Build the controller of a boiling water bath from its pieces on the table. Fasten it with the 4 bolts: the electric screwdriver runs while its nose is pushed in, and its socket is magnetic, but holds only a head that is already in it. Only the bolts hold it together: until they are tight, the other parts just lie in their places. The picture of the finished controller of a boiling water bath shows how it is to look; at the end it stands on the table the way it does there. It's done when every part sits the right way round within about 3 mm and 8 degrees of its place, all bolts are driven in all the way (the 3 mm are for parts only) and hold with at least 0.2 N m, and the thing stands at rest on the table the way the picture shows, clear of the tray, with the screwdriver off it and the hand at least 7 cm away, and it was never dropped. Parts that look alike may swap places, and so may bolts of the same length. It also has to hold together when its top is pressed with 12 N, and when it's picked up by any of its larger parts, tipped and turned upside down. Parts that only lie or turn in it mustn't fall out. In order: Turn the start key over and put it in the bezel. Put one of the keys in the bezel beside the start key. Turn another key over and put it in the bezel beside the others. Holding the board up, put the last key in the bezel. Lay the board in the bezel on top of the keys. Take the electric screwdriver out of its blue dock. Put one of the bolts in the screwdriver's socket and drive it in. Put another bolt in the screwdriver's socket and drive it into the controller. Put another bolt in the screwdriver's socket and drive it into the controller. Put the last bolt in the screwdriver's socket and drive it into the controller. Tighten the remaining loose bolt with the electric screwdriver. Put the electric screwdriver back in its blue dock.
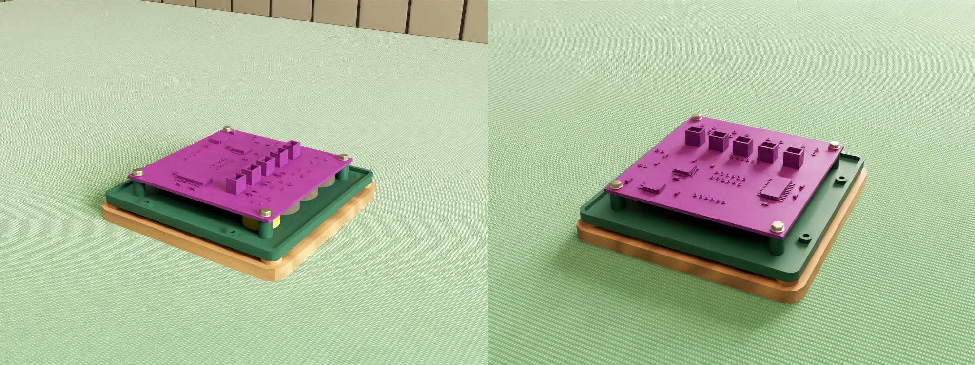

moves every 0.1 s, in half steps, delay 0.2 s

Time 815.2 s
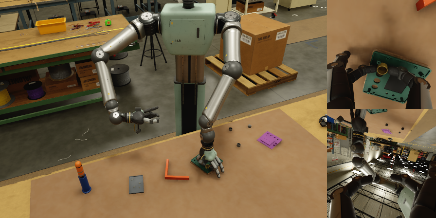C537 R481732542599510508490529595036t500472629i523602629m500526631r477600631e401665600 L545796507505600495419507558021t500522629i523422645m500483631r477422645e575669551

L502488504t500504500i500488494m500494500r500488494
L502482504t500502501i500486492r500486492
L500478502i500486492r500486492
L500480502t500499500i500487491r500487491
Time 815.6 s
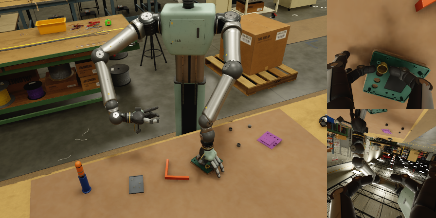C537 R481732542599510508490529595036t500472629i523602629m500526631r477600631e401665600 L545795507505600495419507558028t500525628i523418643m500479630r477419643e575668550

L502482502t500499500i500490492r500490492
L502488504
Li500496496r500496496
Li500496496r500498498
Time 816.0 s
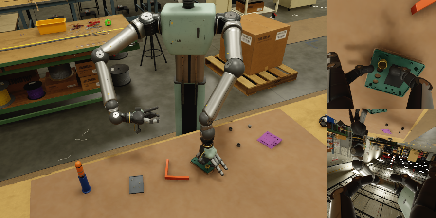C537 R481732542599510508490529595036t500472629i523602629m500526631r477600631e401665600 L545791507505600495419507558030t500525629i523401633m500477630r477401633e577664549

Li500496496
hold
Lr500498498
hold
Li500496496r500497497
hold
Lr500495496
hold
Li500496496r500495496
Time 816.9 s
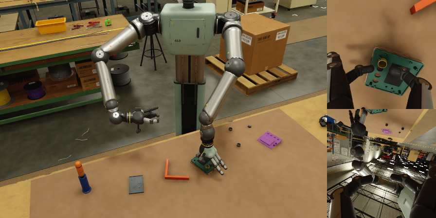C537 R481732542599510508490529595036t500472629i523602629m500526631r477600631e401665600 L545791507505600495419507558030t500525629i523403634m500477630r477405636e577664549

Lr500496496
Lr500496497
hold
Li500496497
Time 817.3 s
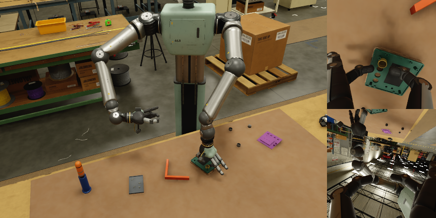C537 R481732542599510508490529595036t500472629i523602629m500526631r477600631e401665600 L545791507505600495419507558030t500525629i523403634m500477630r477401632e577664549

hold
hold
Li500496496
hold
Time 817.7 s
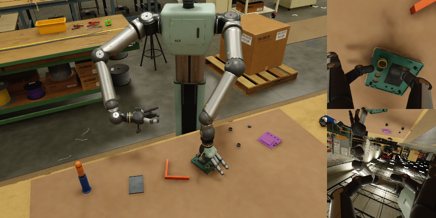C537 R481732542599510508490529595036t500472629i523602629m500526631r477600631e401665600 L545791507505600495419507558030t500525629i523401632m500477630r477398629e577664549

Li500496497
Li500498498
Li500497497
hold
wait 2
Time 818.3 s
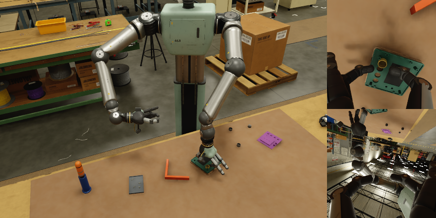C537 R481732542599510508490529595036t500472629i523602629m500526631r477600631e401665600 L545791507505600495419507558030t500525629i523398630m500477630r477397629e577664549

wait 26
L502488502
L504476502
L504470500
L500474502
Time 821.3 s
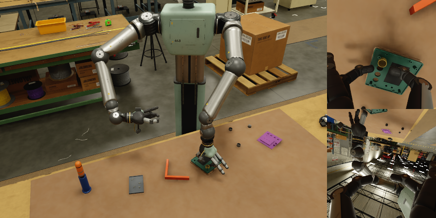C537 R481732542599510508490529595036t500472629i523602629m500526631r477600631e401665600 L545789507505600495419507558030t500525629i523397629m500477630r477397629e578663548

L500482502
hold
hold
hold
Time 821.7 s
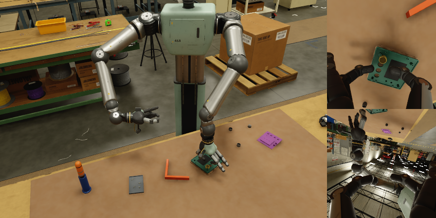C537 R481732542599510508490529595036t500472629i523602629m500526631r477600631e401665600 L545785507505600495419507558030t500525629i523397629m500477630r477397629e580659547

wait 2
B500500503
B500500512
B500500524
B500500536
B501500546
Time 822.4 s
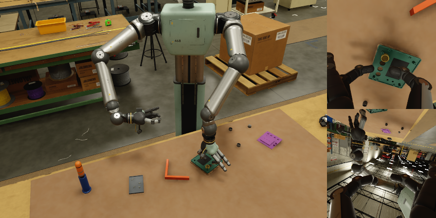C537 R482732541599510509488529595036t500472629i523602629m500526631r477600631e402665598 L547785507505600495418507557030t500525629i523397629m500477630r477397629e581659548

B501501555
B501501564
B500500570
B500500574
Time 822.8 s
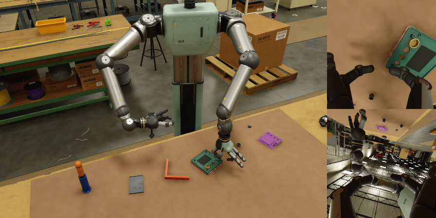C537 R502732535596510525473529592036t500472629i523602629m500526631r477600631e411665581 L571785512506600496410507543030t500525629i523397629m500477630r477397629e596659556

B501501576
B501501575
B501500576
B501500573
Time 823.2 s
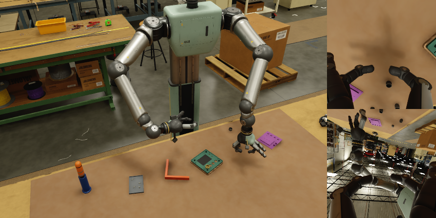C537 R530732532588510546453529584036t500472629i523602629m500526631r477600631e431665557 L603785525507600497403507522030t500525629i523397629m500477630r477397629e617659573

B501500567
B500500558
B500500551
B500501540
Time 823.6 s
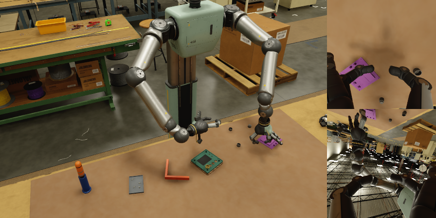C537 R554732534578510562438529573036t500472629i523602629m500526631r477600631e455665538 L627785540507600499400507504030t500525629i523397629m500477630r477397629e633659593

B501501529
B500500517
hold
hold
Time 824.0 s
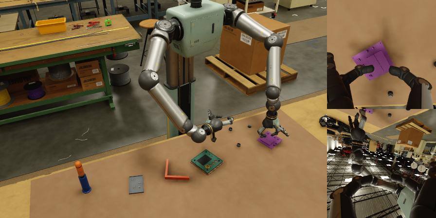C537 R571732539569510572429529564036t500472629i523602629m500526631r477600631e472665529 L642785555507600500401507490030t500525629i523397629m500477630r477397629e641659607

hold
hold
hold
hold
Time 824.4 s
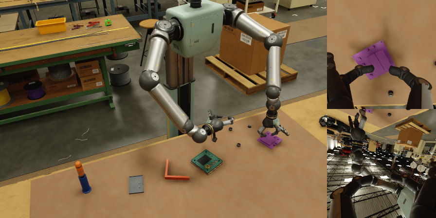C537 R570732539569510572429529564036t500472629i523602629m500526631r477600631e473665529 L642785555507600500401507490030t500525629i523397629m500477630r477397629e641659608

hold
hold
hold
hold
hold
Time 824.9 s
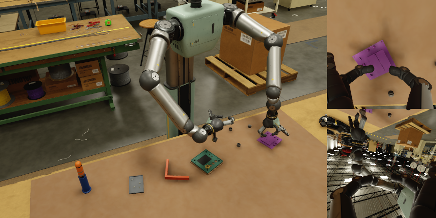C537 R571732539569510572429529564036t500472629i523602629m500526631r477600631e473665529 L642785555507600500401507490030t500525629i523397629m500477630r477397629e641659608

hold
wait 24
R505506508495506507500
R511518513490514515500
R520530514483524526500
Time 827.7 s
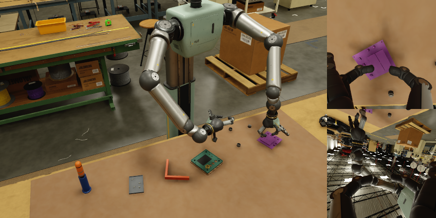C537 R571733539569510571429529564036t500472629i523602629m500526631r477600631e473665529 L642785555507600500401507490030t500525629i523397629m500477630r477397629e641659608

R526542517478532537500e485460494
R530550521477536545500e482476498
R531556527477538551500
R533558527479538552500
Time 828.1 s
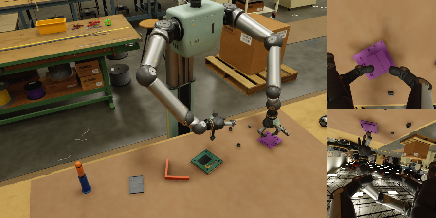C537 R576741541577535554437523574036t500472629i523602629m500526631r477600631e470657527 L642785555507600500401507490030t500525629i523397629m500477630r477397629e641659608

R533556523481538552500
R534556518486538554500
R534556518490540553500
R536556520492540553500
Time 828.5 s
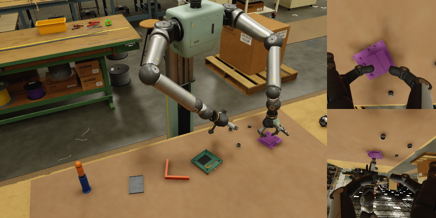C537 R582755546567569526453513587036t500472629i523602629m500526631r477600631e473655526 L642785555507600500401507490030t500525629i523397629m500477630r477397629e641659608

R541556522496538555500
R540558520500538554500
R538560518502540554500
R536558516504540554500
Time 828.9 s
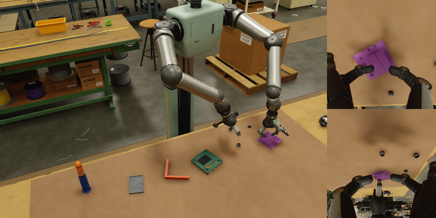C537 R590768549540591508477502597036t500472629i523602629m500526631r477600631e498657525 L642785555507600500401507490030t500525629i523397629m500477630r477397629e641659608

R532556513507536550500
R522556514506526536500
R511554511504512518500
R501544506501504506500
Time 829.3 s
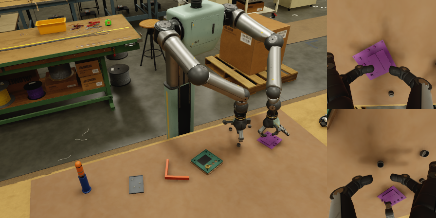C537 R597782552505600506505494600036t500472629i523602629m500526631r477600631e530665537 L642785555507600500401507490030t500525629i523397629m500477630r477397629e641659608

R496530502
R496516500
hold
hold
